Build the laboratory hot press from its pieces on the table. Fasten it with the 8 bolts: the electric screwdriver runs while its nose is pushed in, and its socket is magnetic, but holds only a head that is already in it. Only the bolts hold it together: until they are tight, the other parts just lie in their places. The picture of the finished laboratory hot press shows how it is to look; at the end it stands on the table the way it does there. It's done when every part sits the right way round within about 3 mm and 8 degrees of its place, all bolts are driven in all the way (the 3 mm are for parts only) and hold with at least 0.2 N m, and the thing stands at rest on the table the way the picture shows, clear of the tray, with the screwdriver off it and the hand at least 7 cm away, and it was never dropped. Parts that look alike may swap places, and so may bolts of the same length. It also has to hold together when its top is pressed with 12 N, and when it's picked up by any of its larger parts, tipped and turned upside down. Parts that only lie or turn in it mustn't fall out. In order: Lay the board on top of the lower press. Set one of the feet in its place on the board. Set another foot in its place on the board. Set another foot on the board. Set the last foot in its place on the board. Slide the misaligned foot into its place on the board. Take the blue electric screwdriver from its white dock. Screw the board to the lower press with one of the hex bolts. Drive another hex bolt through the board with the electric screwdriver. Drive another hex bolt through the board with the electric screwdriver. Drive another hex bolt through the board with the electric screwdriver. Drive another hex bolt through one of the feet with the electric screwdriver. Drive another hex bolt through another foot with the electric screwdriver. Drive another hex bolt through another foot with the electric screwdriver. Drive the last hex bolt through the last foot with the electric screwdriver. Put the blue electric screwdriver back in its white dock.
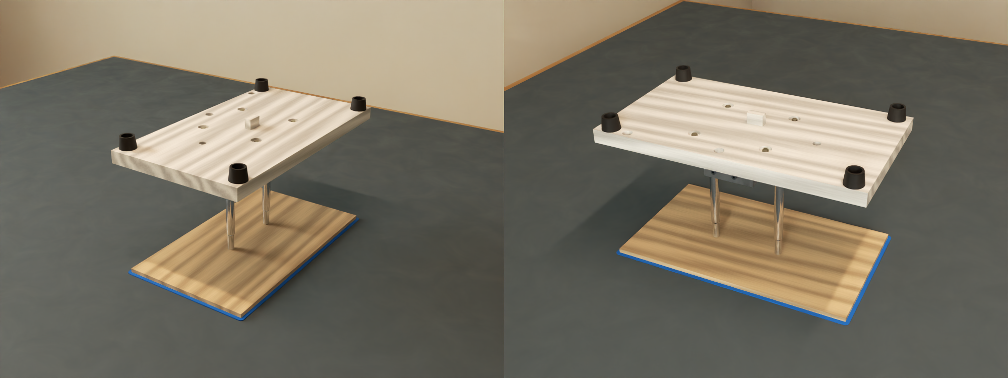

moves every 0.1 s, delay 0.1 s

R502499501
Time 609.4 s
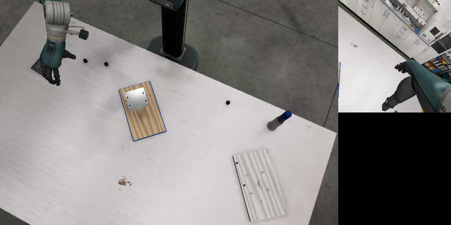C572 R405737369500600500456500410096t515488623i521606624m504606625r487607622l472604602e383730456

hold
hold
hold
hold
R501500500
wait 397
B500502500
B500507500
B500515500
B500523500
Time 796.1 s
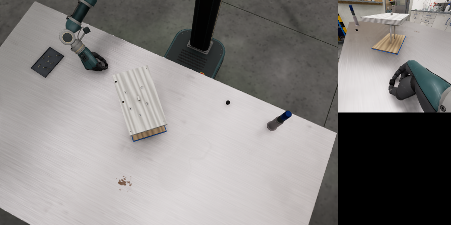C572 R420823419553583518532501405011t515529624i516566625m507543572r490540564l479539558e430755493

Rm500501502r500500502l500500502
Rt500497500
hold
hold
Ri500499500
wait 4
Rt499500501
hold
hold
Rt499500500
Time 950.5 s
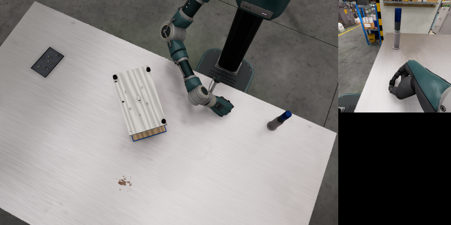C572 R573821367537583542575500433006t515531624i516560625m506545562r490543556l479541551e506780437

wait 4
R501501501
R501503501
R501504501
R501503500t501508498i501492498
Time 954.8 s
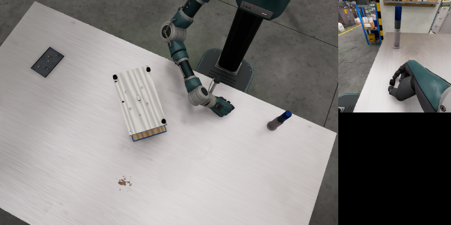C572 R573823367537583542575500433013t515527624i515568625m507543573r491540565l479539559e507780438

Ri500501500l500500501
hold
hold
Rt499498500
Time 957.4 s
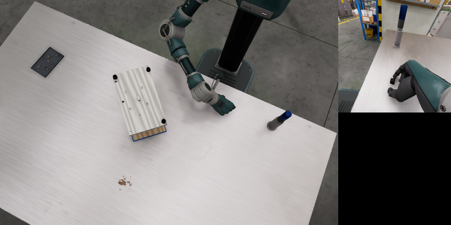C572 R573822368526592529575500434019t513522624i515570625m507543574r490540566l479539560e504779440

R506499504478499517500t501500500
R507499505477498518500t502501500
R506499505476498519500
R507499505476499519500
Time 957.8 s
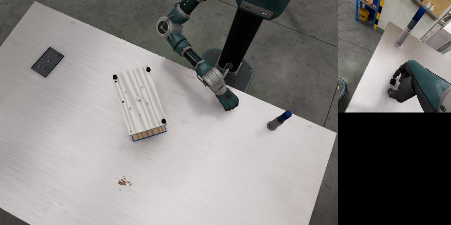C572 R574822368500600498577499436019t514522624i515571625m507543574r490540566l479539560e502780445

R506500505476499519500
R505502504476498520500
R505503504475498520500
R505503504476499519500
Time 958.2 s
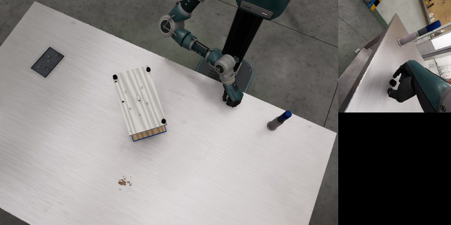C572 R575823368474590465579499439019t515523624i515571625m507543574r490540566l479539560e506785452

R504503504478499518500
R503503503481499516500
R502503502484499513500
R502502501488499509500
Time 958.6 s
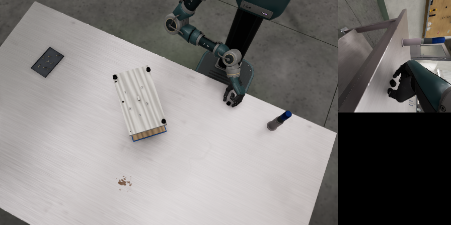C572 R575823369457569442580500440019t515523624i515571625m507543574r490540566l479539560e512791460

R502502501492499507500i500498500
R501501500495500504500t500504500i500495500
hold
Ri500495500
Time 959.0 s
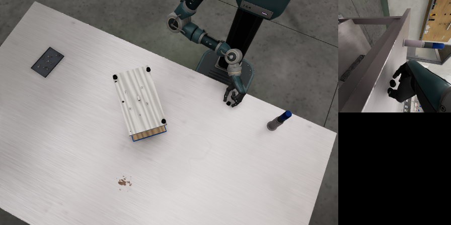C572 R576823369453562437580500440015t515525624i515567625m507543574r490540566l479539560e513792463

Rt500503500i500495500
Rt500503500i500495500
R501500501i500495500
Rt500503500i500495500
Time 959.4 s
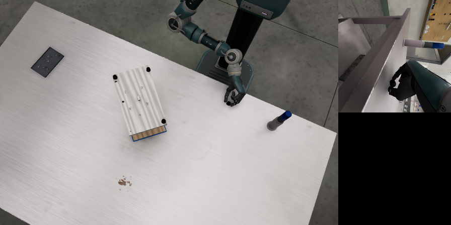C572 R575823369453562437580500440009t515528624i515561626m507543574r490540566l479539560e513792463

Rt500503500i501495500
Rt500504500
Rt501502500i501496499
Rt501506498i501492497m500500497r500501498l500500498
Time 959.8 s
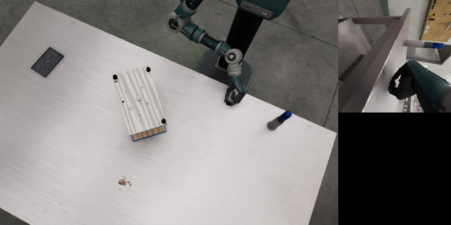C572 R576823369453562437580500440007t515529624i516559626m507543574r490540566l479539560e513792463

R501500500t501508498i501491497r500500497
Rt500510498i501490497m500500497l501500497
Rt501510498m500500497r500500497
Rm500500497r500500497l501501497
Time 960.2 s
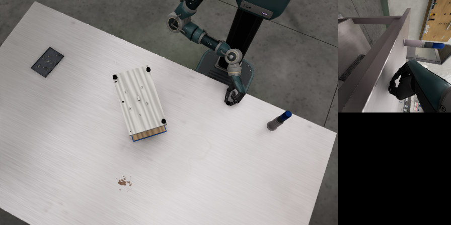C572 R576823369453562437580500440006t515530624i516558626m507543571r491540563l479539557e513792463

Rm500500497
Rm500500497r499500497l500500498
Rm500500497l500500498
Rm500500497r500501497l500500498
Rm500500497l500500498
Rm500500497r500501498l500501498
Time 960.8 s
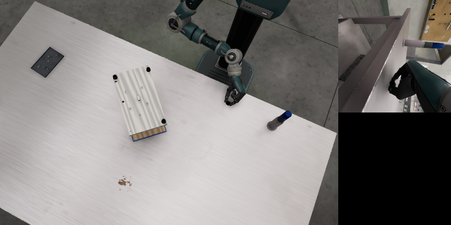C572 R576823369453562437580500440006t515530624i516558626m507544565r491541558l479540553e513792463

Rm500501498
Rm500501498r499501499
Rl500501499
Rr500502499
hold
hold
hold
hold
hold
hold
hold
hold
Ri501491497
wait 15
Rt502510497
Ri501492497
hold
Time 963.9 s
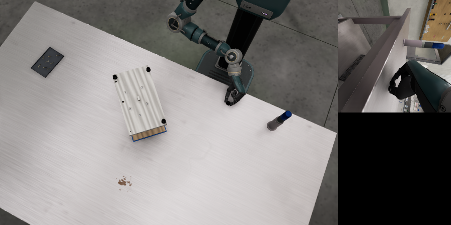C572 R576823369453562437580500440006t515530624i516558626m507545563r490543556l478542551e513792463

hold
Rt501509498
R501499500
R501493500
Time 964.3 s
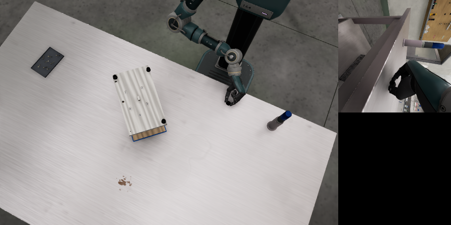C572 R576823369453562437580500440006t516530624i516558626m507545563r490543556l478542551e513792463

R501485500
R495479496502501500500
R486478491504504499500
R473480484506508497500
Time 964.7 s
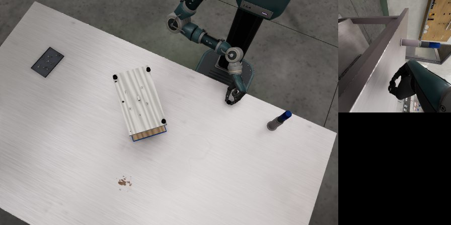C572 R574817368453563438580501439006t516530624i516558626m507545563r490543556l478542551e511790460

R463484479508511495500
R457486477509513494500e483485482
R455485478509514494500
R455483479508515493500
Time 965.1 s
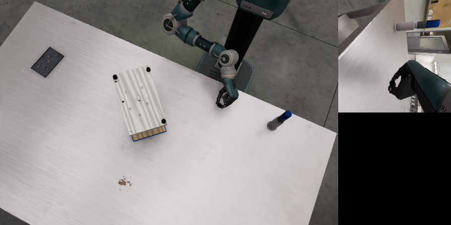C572 R558811360449573454569503428006t516530624i516558626m507545563r490543556l478542551e505785453

R456480480507515492500
R457477481506515491500
R457475482505516490500
R457473483505516490500
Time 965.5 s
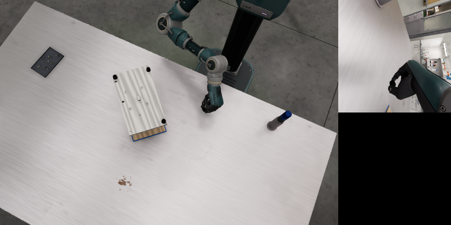C572 R539803352451583473552503415006t516530624i516558626m507545563r490543556l478542551e500779448

R459470483504516490500
R460467484503516489500
R461465485502516488500t500509497
R462464487502516488500
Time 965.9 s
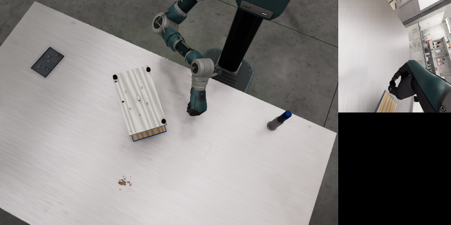C572 R521790346461591488531501405006t516530624i516558626m507545563r490543556l478542551e496773442

R463464487501516487500
R463465486500517486500t501509498
R461467485499518485500
R459474484497519482500
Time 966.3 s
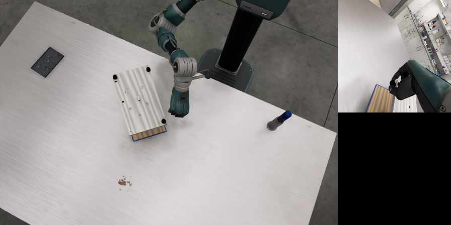C572 R506776340478597497508498400006t515530624i516558626m507545563r490543556l478542551e494767435

R456482484496521479500
R454492484495522478500
R455497484493522477500
R457502484492521476500
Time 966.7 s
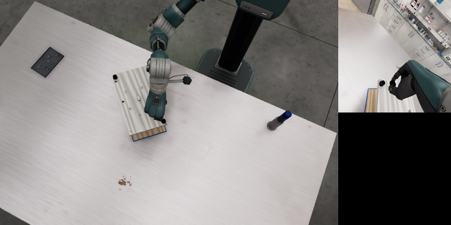C572 R488770333507600493477495403006t515530624i516558626m507545563r490543556l478542551e494764432

R459503485491520476500
R461508487490518477500
R462514489488518477500
R467519493489516479500
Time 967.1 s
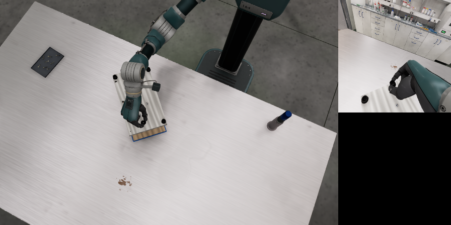C572 R471772327537589474449496414006t515530624i516558626m507545563r490543556l478542551e495764430

R474521496490513482500
R481518498492509487500
R486513499494506491500
R492506500497504495500
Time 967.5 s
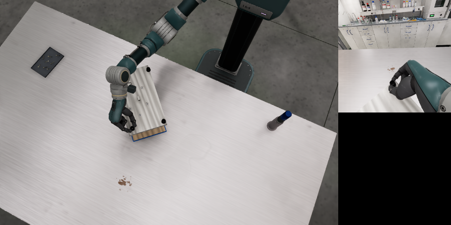C572 R461779324551574456435500424006t515530624i516558626m507545563r490543556l478542551e497766430

hold
hold
hold
hold
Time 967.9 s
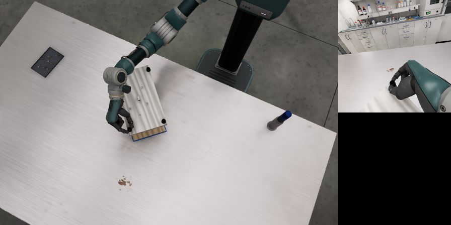C572 R460780324552572454433501426006t515530624i516558626m507545563r490543556l478542551e497767430

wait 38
Ri501492498
hold
R502500500
R503503499499500500500i501491497
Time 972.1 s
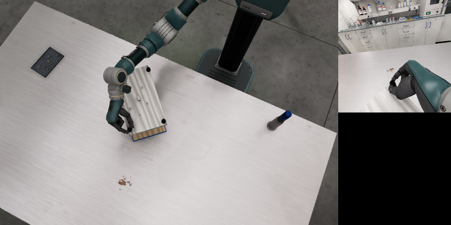C572 R460780324552572454433501426006t515531624i516559626m507545563r490543556l478542551e497767430

R503505498
R502506499
R501503500
R502501501
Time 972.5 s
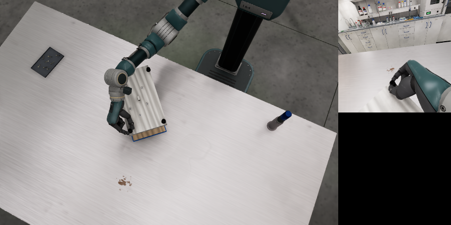C572 R460783323552571453433500425006t515531624i516558626m507545563r490543556l478542551e498767430

hold
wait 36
R501499500500500501500
R501500500499500501500
hold
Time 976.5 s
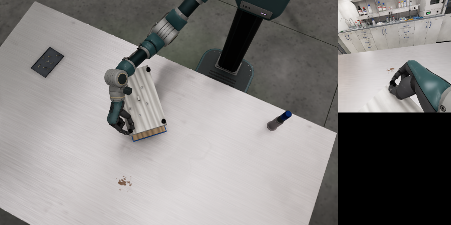C572 R460783323552572453433500426006t515531624i516558626m507545563r490543556l478542551e498768430

R502501501
R502500501t501505499i501495499
Rt500501500i500499500
Rt500499500i500501500
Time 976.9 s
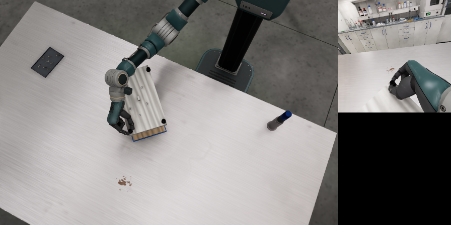C572 R460783323552571453433499426006t516531624i516559626m507545563r490543556l478542551e498768430

Rt500498500i500501500
Rt500497500i500502500
Rt500497500i500502500
Rt499494500i499508499m500500502r500499502l500499501
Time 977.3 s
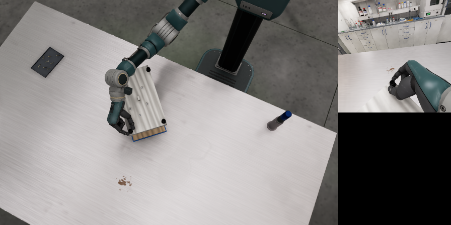C572 R460783323552571453433499425009t516528624i516561626m507545563r490543556l478542551e498768430

Rt499493500i499507499m500499507r500498506l501498505
Rm500500506r500499504l500499504
Rt499495500i500501500m499500503r500497504l500499503
Rm499498504r500498504l500500502
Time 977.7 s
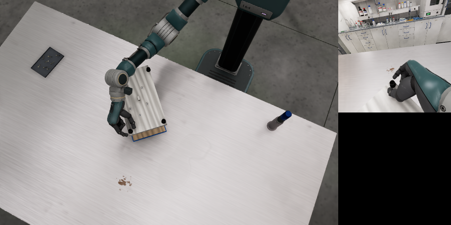C572 R460783323552571453433499425018t515523624i515568625m507544568r490541560l478540555e498768430

Rm500498504
Rt499499500m500499504
Rr500500502l500500502
Rm500501502
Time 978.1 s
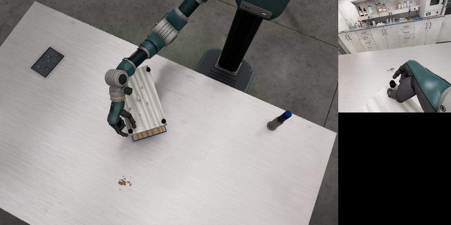C572 R460783323552571453433499425019t515521624i515568626m506542573r490539565l478540558e498768430

Rt499500501r500501501
Rt499501501r500501501l501499502
Rm500501501
Rt499502500
hold
Rt498502499
hold
Rt498502499
R501499501t498497500i500504500
R499494502t498495500i500505500
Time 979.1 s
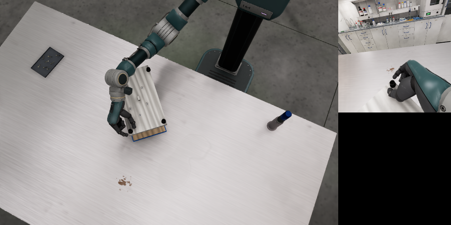C572 R460783323552571453433499425017t515523624i515567625m507544574r490540566l479539559e498768430

R498487504
R497481505t500497500
R496480506t501501500
R497483505t502503500
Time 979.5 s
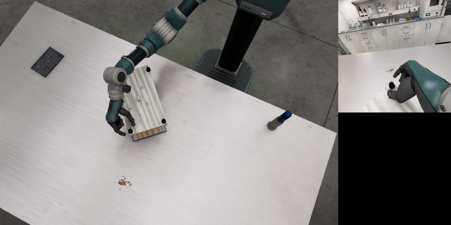C572 R459778324552571453433499426024t514518624i515572626m507544574r490540566l479539560e496766431

R498487504t501503500
R500493503
hold
hold
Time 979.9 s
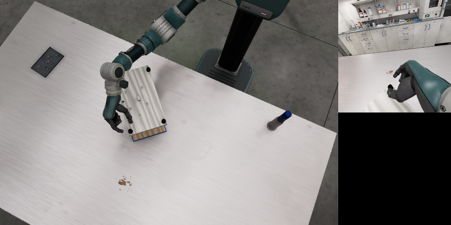C572 R457774326552571453433499426021t515521624i515572626m507544574r490540566l479539560e495765431

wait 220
R501498501500500501500
R498494505500499503500
R494488509499499507500
R491482516498498511500
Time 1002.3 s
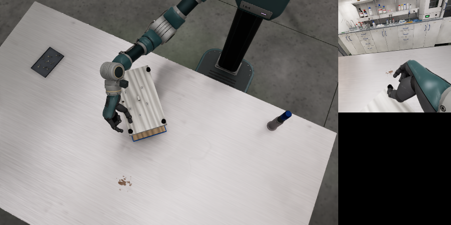C572 R456773327550573453434497425021t515521624i515572626m507544574r490540566l479539560e494765432

R489478522499496515500
R490473529499494520500
R495470536500491524500e483496531
R504474542503487526500
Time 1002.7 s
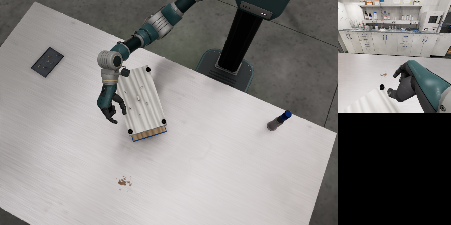C572 R451764337534582454442480421021t515522624i515572626m507544574r490540566l479539560e489765442

R512482545505485525500
R520494545508484522500
R525502545509484518500
R527509544510485514500
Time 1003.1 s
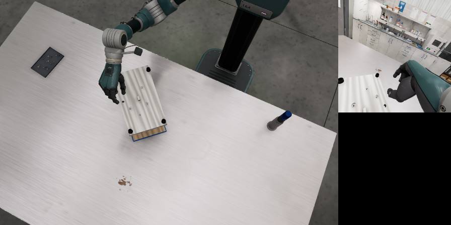C572 R456759355512594467468472410021t515522624i515572626m507544574r490540566l479539560e484765459

R528514543511486511500
R528517541511487508500
R527520540511488505500
R526520539511490503500
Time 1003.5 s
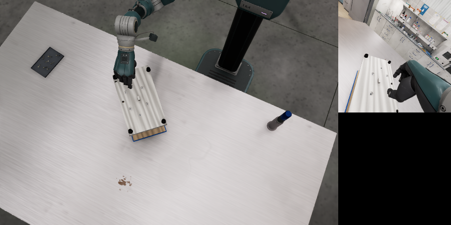C572 R466765373502598482490482402021t515522624i515572626m507544574r490540566l479539560e483764475

R525520538510491502500
R522518534509492501500e504500527
R518515529508494501500
R514511521506496500500
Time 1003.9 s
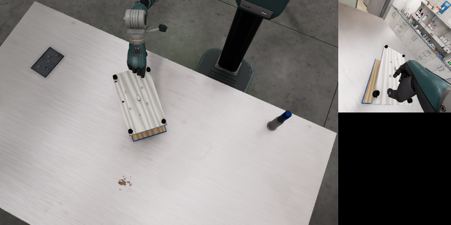C572 R475773389500600495503495400021t515522624i515572626m507544574r490540566l479539560e485764487

R509508515504498500500
R505504508502499499500
hold
hold
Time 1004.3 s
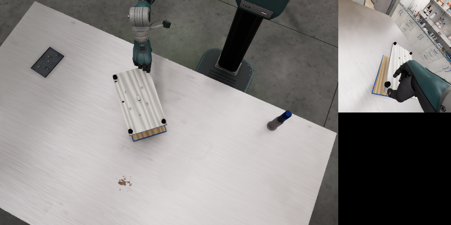C572 R478776394500600500506500400021t515522624i515572626m507544574r490540566l479539560e485764490

hold
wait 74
R502500501
R501505500501500501500
R501510499
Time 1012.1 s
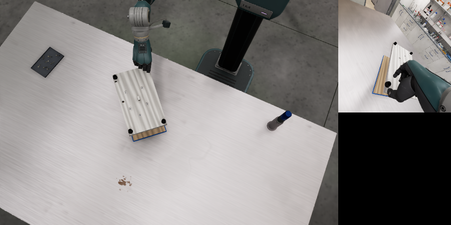C572 R479776394500600500505500400021t515522624i515572626m507544574r490540566l479539560e485764490

R501512498
R501511499
R501510500
R501509500t500502500i500497500
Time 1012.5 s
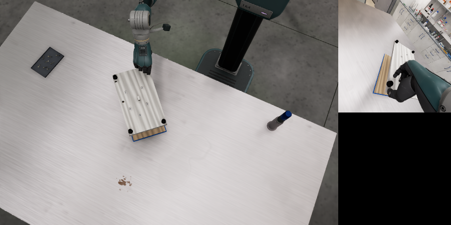C572 R478781393500600501505501400021t515522624i515572626m507544574r490540566l479539560e487765491

R501505500t500505500i500495500
Ri500495500
Rt500504500i500494500
Rt500504500i500494500
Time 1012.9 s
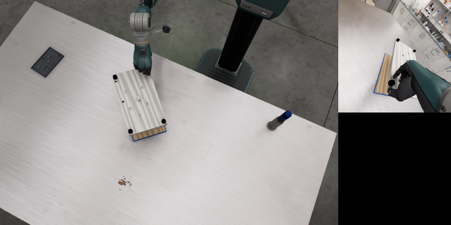C572 R478783393499600501506501400015t515526624i515568626m507544574r490540566l479539560e487766491

Rt500504500i500494500
Rt500504500i501494500
Rt500504500i501494500
Rt500504500i501494500
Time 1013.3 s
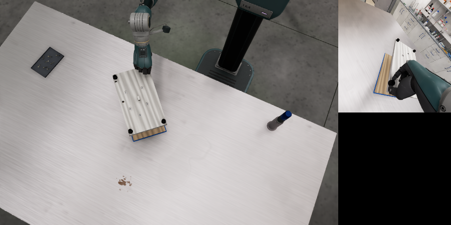C572 R478783393499600501506501400007t515530624i516561626m507544574r490540566l479539560e487766491

Rt500501499i500497499
Rt501506498i501493497m500500498r500500498l500501499
Rt500508497i501491496m500500497r500500497l500500497
Rt501509498i501493498
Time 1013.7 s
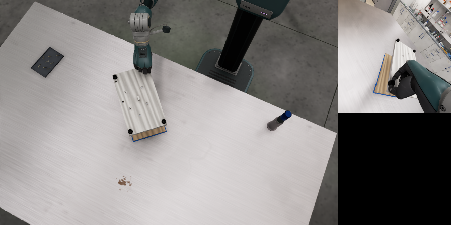C572 R478783393499600501506501400005t515530624i516558625m507544573r490540565l479539559e487766491

Ri501493498m500500497r500500497l500500497
Rt501509498m500500497r500500497l501500497
Rt501508498m500500497
Rm500500497r500500497l500501498
